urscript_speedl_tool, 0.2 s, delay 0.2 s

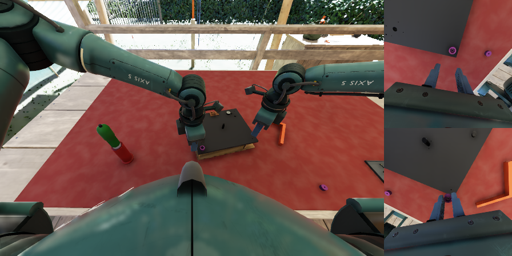R 243 376 301, 0 100 0, 63 1 78, 18. L 1 379 251, 0 100 1, 23 1 -97, 38. Base. Head 0 50. Camera 486, 0 77 64, 100 0 0

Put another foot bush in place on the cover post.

speedl(in_tool([-0.001, 0.001, 0.003, 0.00, 0.00, 0.00]), a=5) # right
rq_move(255) # right
speedl(in_tool([0.066, 0.192, 0.071, 0.00, 0.00, 0.00]), a=5) # left
rq_move(174) # left
set_base([0.000, 0.000, 0.00])
set_head([0.00, 0.00])
